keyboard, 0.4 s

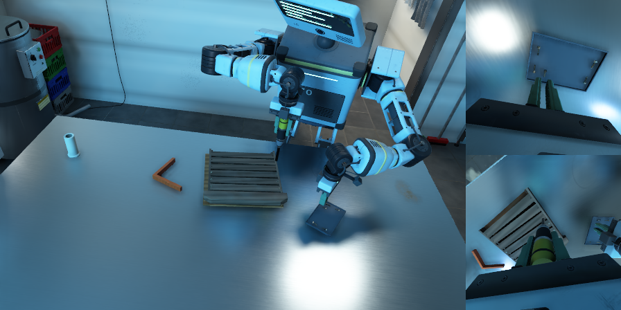R 235 714 1048, 0 100 0, 93 0 -36, 32. L 400 897 882, 0 100 0, -59 0 -81, 11. Base. Camera 937, 5 63 78, 100 -7 0

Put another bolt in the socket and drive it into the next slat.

R> d2 f25 w3 x18 L> d2 f18 s3
